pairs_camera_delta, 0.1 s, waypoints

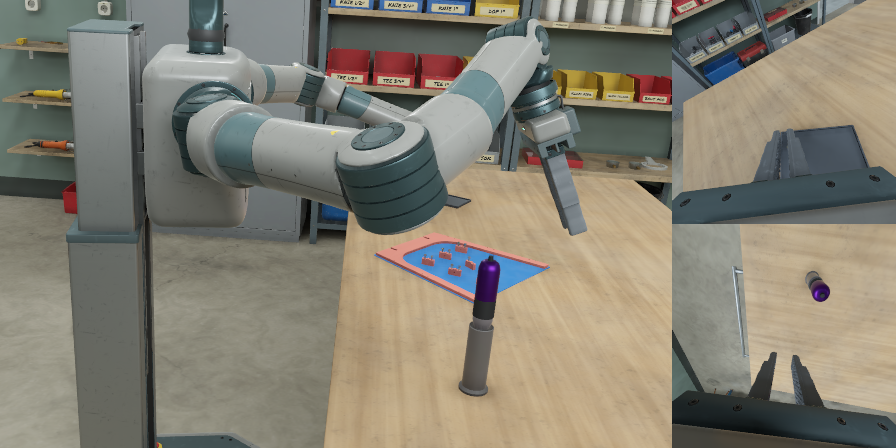R 338 -3 1048, 36 90 23, 6 -26 96, 27. L 282 -136 2223, 21 46 86, 87 32 -39, 12. Base. Camera 632, 6 -94 -33

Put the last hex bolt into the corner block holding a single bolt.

R: position x=+0 y=+1 z=-1 rotation rx=+0.3 ry=-0.2 rz=+0.4 | L: position x=-1 y=+9 z=+3 rotation rx=+0.1 ry=+0.0 rz=-0.1 | base forward=+0 left=-1 turn_left=+0.0
